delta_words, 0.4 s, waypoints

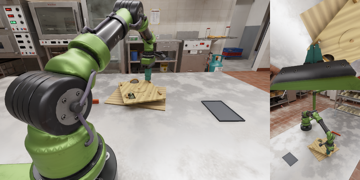R 75 256 711, 1 100 0, -46 0 -89, 5. Camera 314, -1 43 90, 100 1 0

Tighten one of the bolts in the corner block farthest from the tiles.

R right 3 away 3 cw 37 open 1
